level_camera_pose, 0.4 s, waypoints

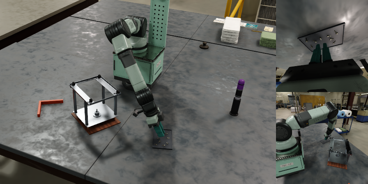R 153 983 1212, 42 91 -7, 21 -2 98, 10. Camera 1026, 2 53 85, 100 -4 0
R538746553542591493521498598010

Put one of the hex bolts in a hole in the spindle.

R537748554549587492517500599010
